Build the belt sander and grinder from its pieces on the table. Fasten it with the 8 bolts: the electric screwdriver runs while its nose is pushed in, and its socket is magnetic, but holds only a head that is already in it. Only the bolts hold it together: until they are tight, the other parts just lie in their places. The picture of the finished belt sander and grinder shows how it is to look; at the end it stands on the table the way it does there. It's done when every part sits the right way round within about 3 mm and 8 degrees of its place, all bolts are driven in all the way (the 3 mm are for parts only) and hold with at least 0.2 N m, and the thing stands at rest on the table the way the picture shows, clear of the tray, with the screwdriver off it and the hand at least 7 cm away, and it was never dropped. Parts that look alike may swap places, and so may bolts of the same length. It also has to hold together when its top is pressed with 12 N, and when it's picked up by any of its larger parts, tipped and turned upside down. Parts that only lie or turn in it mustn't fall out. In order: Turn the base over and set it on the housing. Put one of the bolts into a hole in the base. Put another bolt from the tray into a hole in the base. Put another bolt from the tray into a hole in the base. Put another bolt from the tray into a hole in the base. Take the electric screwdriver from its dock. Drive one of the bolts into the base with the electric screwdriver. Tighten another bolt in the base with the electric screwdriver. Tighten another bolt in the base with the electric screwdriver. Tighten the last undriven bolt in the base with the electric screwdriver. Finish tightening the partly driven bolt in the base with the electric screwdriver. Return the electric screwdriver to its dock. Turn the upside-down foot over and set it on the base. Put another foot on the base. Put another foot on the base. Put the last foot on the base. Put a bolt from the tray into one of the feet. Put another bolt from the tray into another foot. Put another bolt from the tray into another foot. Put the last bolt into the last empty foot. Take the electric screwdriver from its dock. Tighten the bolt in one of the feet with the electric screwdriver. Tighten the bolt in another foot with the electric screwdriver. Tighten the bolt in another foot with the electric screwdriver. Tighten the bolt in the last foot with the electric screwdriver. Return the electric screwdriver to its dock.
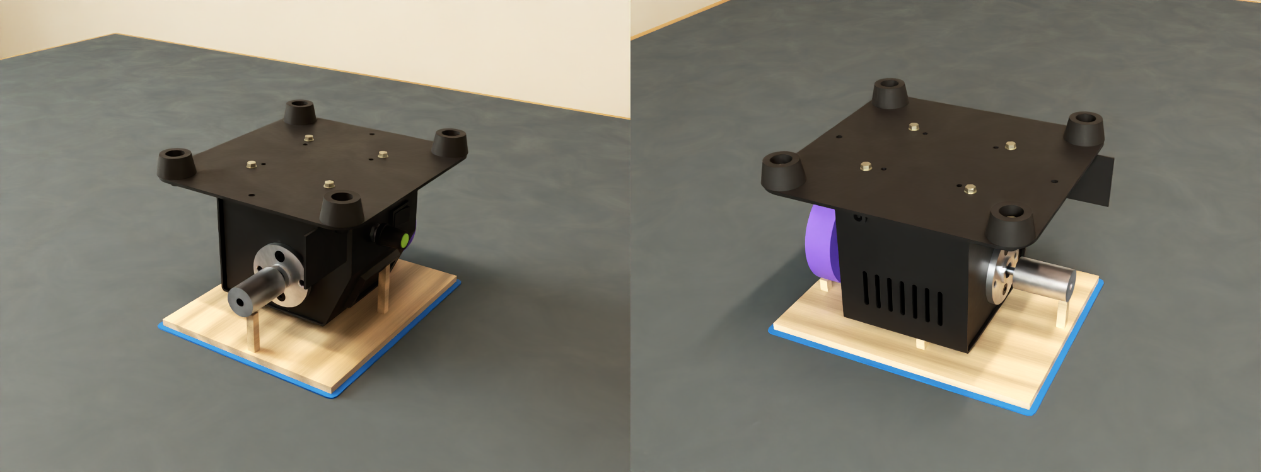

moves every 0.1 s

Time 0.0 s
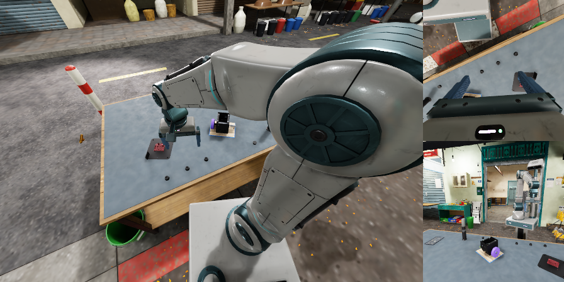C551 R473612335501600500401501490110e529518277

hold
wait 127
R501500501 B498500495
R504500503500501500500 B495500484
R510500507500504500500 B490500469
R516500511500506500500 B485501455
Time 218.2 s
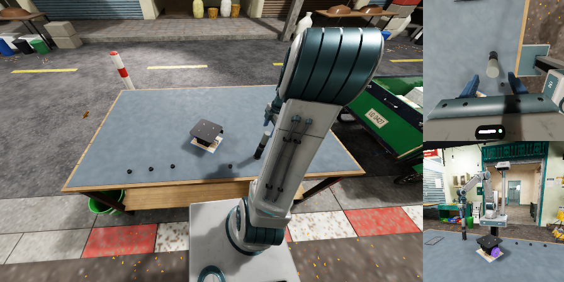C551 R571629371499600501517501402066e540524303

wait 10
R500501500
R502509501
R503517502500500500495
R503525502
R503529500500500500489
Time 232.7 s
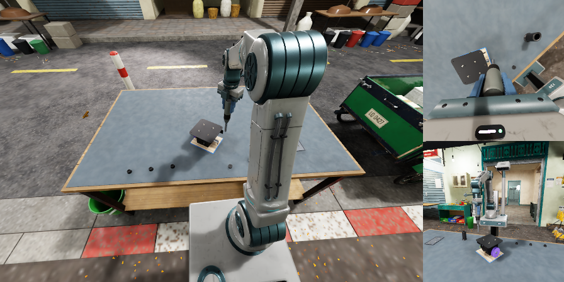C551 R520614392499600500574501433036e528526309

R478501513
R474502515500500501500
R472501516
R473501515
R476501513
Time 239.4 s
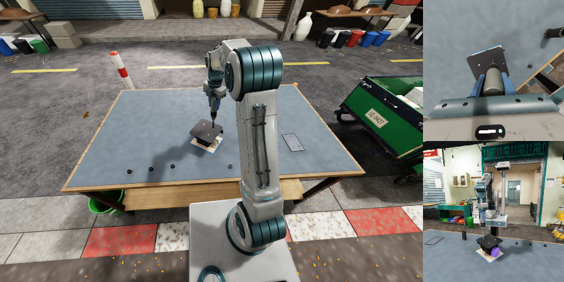C551 R503621406498600500574502433036e521535324

R500500499
hold
R500500500499500500500
hold
hold
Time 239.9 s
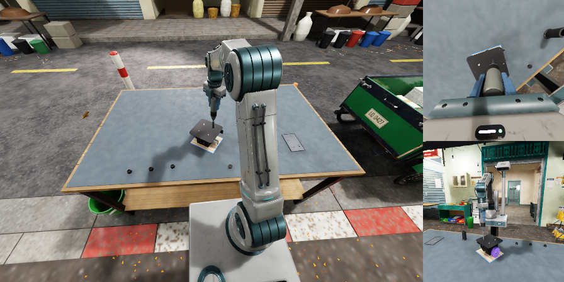C551 R503621406498600500574501433036e521535324

hold
hold
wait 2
Re511500503
hold
hold
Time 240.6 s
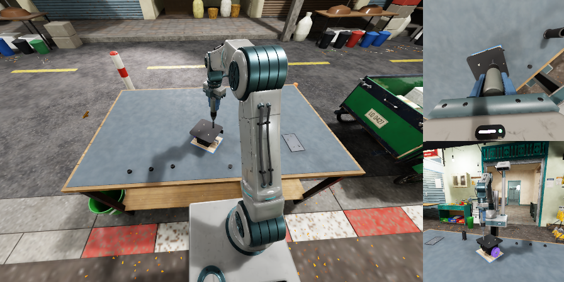C551 R503621406498600500574501433036e524535325

hold
hold
R499499500
R499500499
R500501498
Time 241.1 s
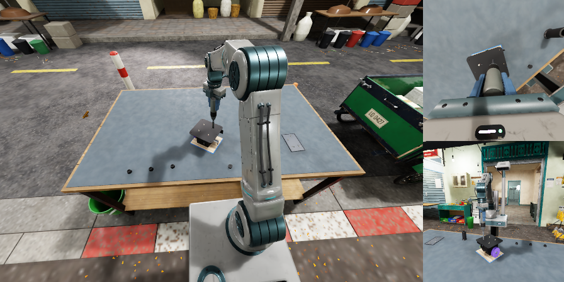C551 R503622406498600500574501433036e524535325

hold
R502501499
hold
R502501500
R501500500
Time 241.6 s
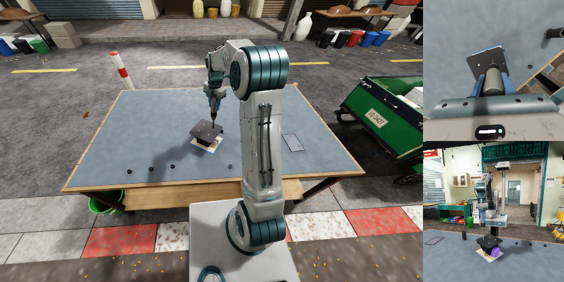C551 R504622406497600500574502433036e524535324

R500500501
hold
R499500501
R499500500
R500500499
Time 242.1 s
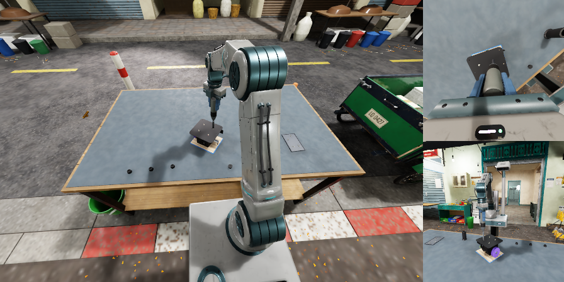C551 R503622406498600500574501433036e524536325

hold
hold
R500500499
hold
hold
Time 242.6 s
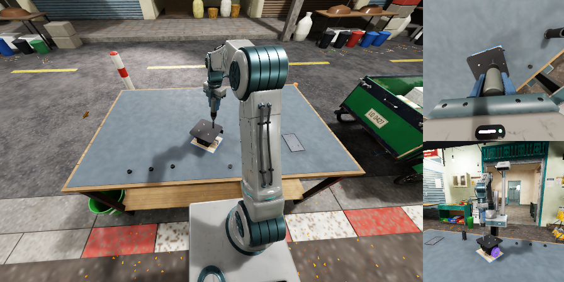C551 R503622406498600500574502433036e524535325

Re513502504
hold
hold
hold
R500501499
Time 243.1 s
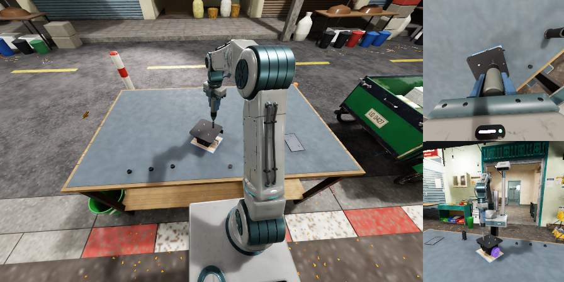C551 R504621406498600500574502433036e527535325

R500502499
R500503499
R500503499
hold
hold
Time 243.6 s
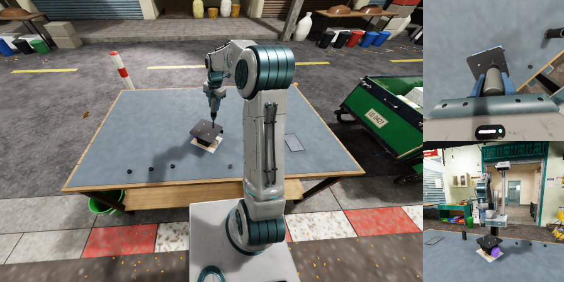C551 R503622406498600500574502433036e527535325

R500503500
hold
R500503499
R500503499
hold
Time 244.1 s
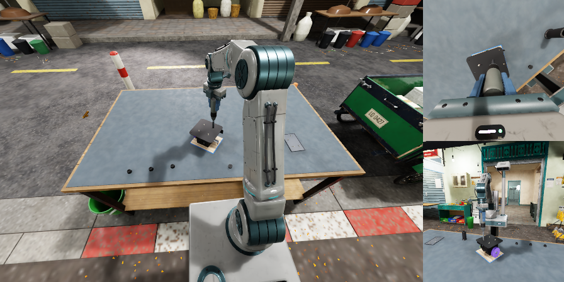C551 R503622406498600500574502433036e527536326

hold
hold
hold
Re506502503
hold
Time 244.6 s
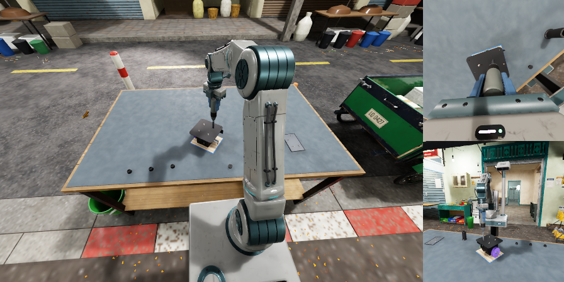C551 R503622406498600500574502433036e528536326

hold
hold
hold
hold
R500503499
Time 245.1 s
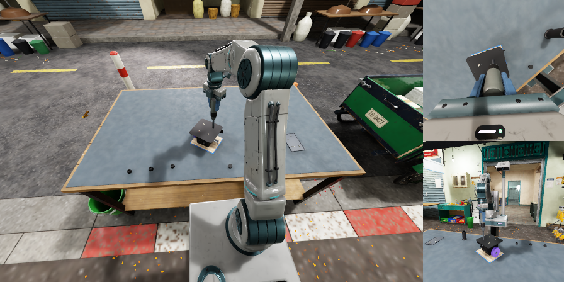C551 R503622406498600500574502433036e529536326

hold
R500503499
hold
hold
hold
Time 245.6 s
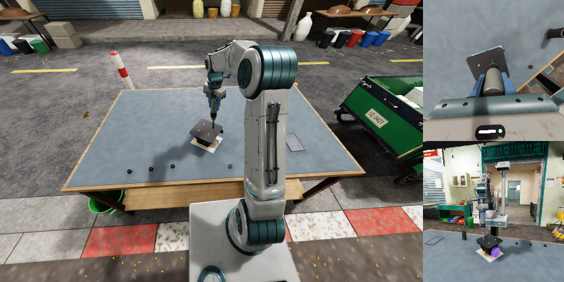C551 R503623406498600500574502433036e529536326

hold
hold
hold
hold
hold
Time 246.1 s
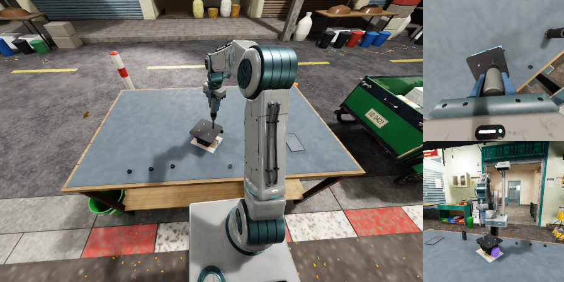C551 R503623406498600500574502433036e529536326

R500500500
R500492499
R497486498
R487482494
R475485491
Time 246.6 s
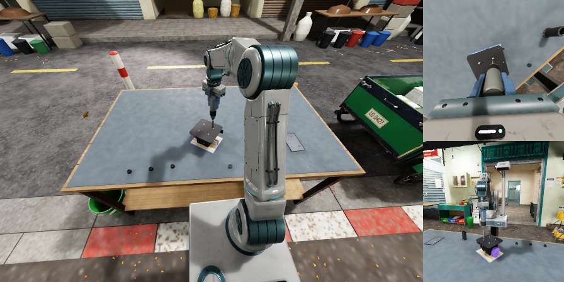C551 R501618405498600499574501433036e528535325

R466492489
R463496488
R465498489
R469498491
R474499492
